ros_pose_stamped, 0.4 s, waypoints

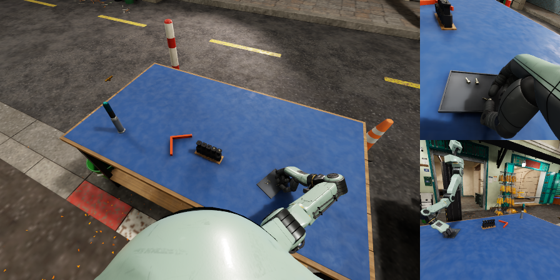R 447 -397 5, -7 37 -93, 98 19 0, 1, tips 22 42 128, 24 71 131, 8 53 89, -13 48 80. Base. Camera 105 -7 874, 61 -6 -79, -10 -100 0
pose: {position: {x: 0.4467, y: -0.3966, z: 0.0047}, orientation: {x: -0.623, y: -0.758, z: -0.121, w: 0.147}}
gripper: {position: 0.0012}
thumb: {thumb_x: 0.0220, thumb_y: 0.0417, thumb_z: 0.1284}
index: {index_x: 0.0244, index_y: 0.0714, index_z: 0.1305}
middle: {middle_x: 0.0078, middle_y: 0.0526, middle_z: 0.0894}
ring: {ring_x: -0.0132, ring_y: 0.0483, ring_z: 0.0796}
base: {forward: 0.0000, left: 0.0000, turn_left: 0.000}

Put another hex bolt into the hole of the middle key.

pose: {position: {x: 0.4472, y: -0.3956, z: 0.0020}, orientation: {x: -0.623, y: -0.759, z: -0.122, w: 0.146}}
gripper: {position: 0.0020}
index: {index_x: 0.0239, index_y: 0.0713, index_z: 0.1300}
middle: {middle_x: 0.0077, middle_y: 0.0519, middle_z: 0.0888}
ring: {ring_x: -0.0132, ring_y: 0.0484, ring_z: 0.0794}
